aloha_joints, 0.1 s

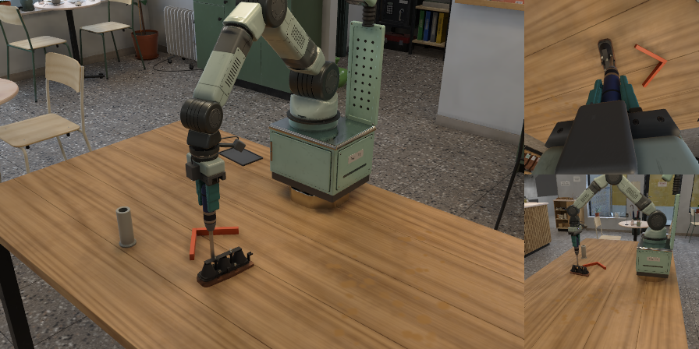R joints -8 41 3 93 -2 46 21, 517 63 211, -1 1 -100, -16 -99 0, 31. Camera 1294 986 883, -65 -62 -45, -69 73 -1
[-0.143, 0.715, 0.046, 1.624, -0.034, 0.810, 0.360, 0.33]

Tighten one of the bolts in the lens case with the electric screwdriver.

[-0.145, 0.730, 0.045, 1.631, -0.034, 0.787, 0.361, 0.00]
